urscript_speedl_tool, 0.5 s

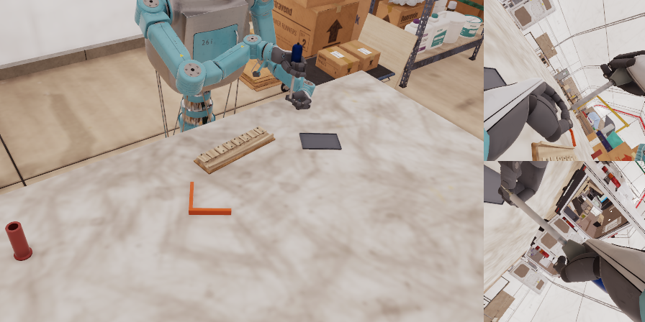R 253 770 1414, 38 2 -93, 93 -3 38, 0, tips 36 63 103, 20 36 70, 5 35 69. L 230 924 1471, -79 -24 -56, -58 1 82, 0, tips 18 -41 106, 19 -53 108, 6 -44 69. Base. Camera 1060, 4 64 77, 100 -6 0

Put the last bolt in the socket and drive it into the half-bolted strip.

speedl(in_tool([0.000, 0.000, 0.000, 0.00, 0.00, 0.00]), a=5) # right
rq_move(255) # right
set_thumb([0.000, 0.000, 0.000]) # right
set_index([0.000, 0.000, 0.000]) # right
set_middle([0.003, 0.000, 0.000]) # right
speedl(in_tool([0.003, 0.000, 0.003, 0.00, 0.00, 0.00]), a=5) # left
rq_move(254) # left
set_thumb([0.000, 0.000, 0.000]) # left
set_index([0.000, 0.000, 0.000]) # left
set_middle([0.000, 0.000, 0.000]) # left
set_base([0.000, 0.000, 0.000])
